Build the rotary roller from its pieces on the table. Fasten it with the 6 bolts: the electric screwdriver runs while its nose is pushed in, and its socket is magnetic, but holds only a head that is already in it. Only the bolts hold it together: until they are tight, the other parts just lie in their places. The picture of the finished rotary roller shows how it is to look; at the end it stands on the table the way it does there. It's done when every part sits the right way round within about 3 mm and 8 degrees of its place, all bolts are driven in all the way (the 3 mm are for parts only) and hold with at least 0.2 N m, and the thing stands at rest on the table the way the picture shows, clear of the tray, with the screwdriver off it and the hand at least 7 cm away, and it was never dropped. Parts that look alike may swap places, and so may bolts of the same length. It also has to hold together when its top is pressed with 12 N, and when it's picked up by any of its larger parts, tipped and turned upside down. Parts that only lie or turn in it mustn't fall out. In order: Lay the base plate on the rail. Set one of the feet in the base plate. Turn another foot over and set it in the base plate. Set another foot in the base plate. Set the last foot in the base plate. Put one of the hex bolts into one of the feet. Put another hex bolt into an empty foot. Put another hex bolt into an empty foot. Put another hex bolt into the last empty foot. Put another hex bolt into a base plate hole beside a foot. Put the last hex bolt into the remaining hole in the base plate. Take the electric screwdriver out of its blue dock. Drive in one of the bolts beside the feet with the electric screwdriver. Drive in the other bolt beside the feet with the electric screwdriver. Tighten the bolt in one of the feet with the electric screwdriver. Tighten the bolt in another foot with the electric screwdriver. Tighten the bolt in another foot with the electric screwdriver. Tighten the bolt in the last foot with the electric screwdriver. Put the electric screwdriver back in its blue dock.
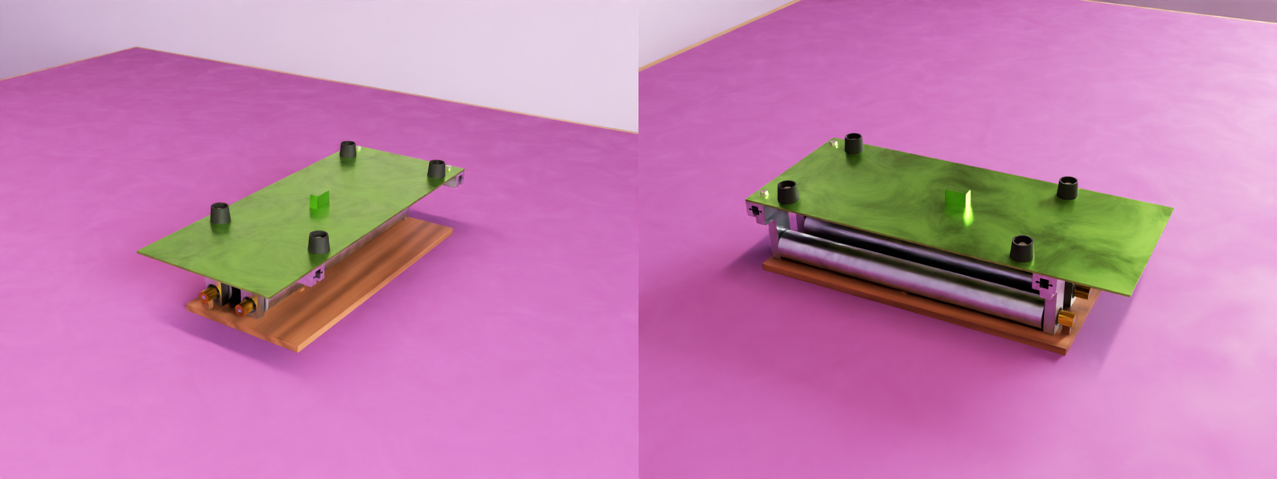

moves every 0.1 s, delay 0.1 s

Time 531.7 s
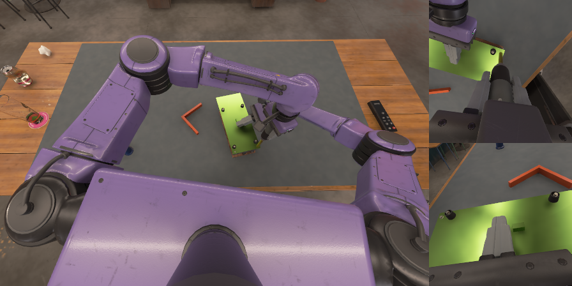C569 R526662335414548480478501597000e605596281 L546628309500600501537501407034e464562318

hold
L499505500
L499505501
hold
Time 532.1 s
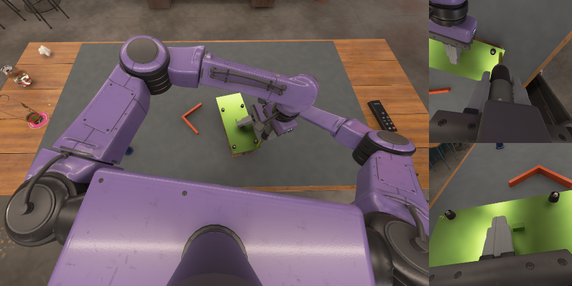C569 R526662335414548480478501597000e605596281 L546628309500600501537501407034e464562318

hold
L500504500
hold
hold
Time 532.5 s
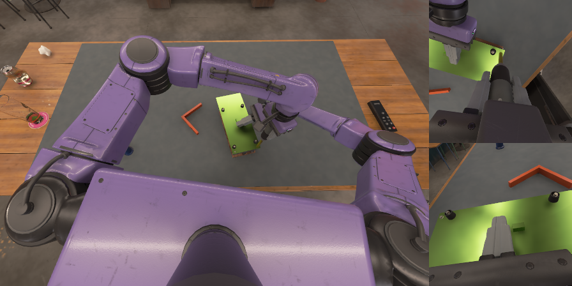C569 R526662335414548480478501597000e605596281 L546628309500600501537501407034e463563318

hold
hold
L500504500
hold
